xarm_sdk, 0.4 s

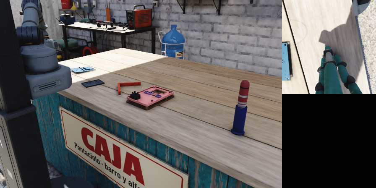R 345 456 790, 0 -34 -94, -87 -46 17, 27. Base. Camera -368 -955 1242, 68 63 -38, 67 -74 -2
arm.set_servo_cartesian([344.8, 455.6, 790.5, 169.9, -17.0, -59.2])
arm.set_gripper_position(182)
base.move(0.0, 0.0, 0.0)

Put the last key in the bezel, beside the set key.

arm.set_servo_cartesian([354.4, 413.6, 813.0, 169.7, -17.4, -59.1])
arm.set_gripper_position(130)
